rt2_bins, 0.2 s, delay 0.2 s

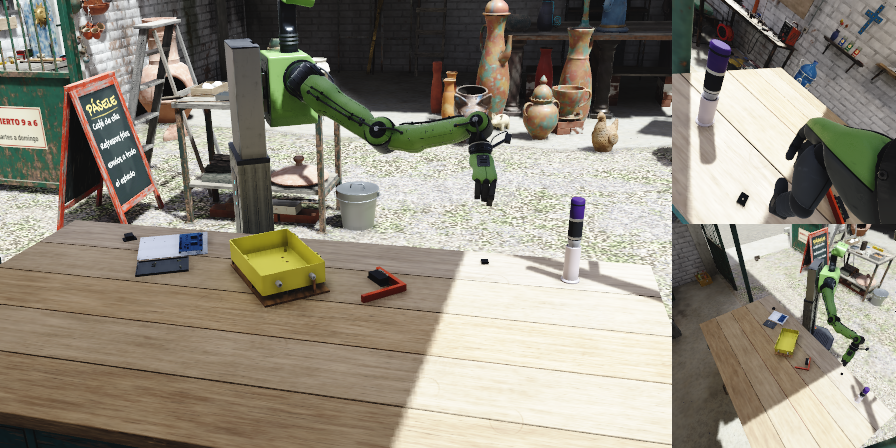R 442 -716 937, 0 0 -100, -31 -95 0, 17, tips 17 25 106, 17 69 108, 6 43 74, -10 40 66. Base. Camera -387 -2337 1590, 22 90 -37, 97 -25 -3

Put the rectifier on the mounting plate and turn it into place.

0 128 128 110 128 128 128 210 128 128 128 128 128 128 128 128 128 128 128 128 128 128 128
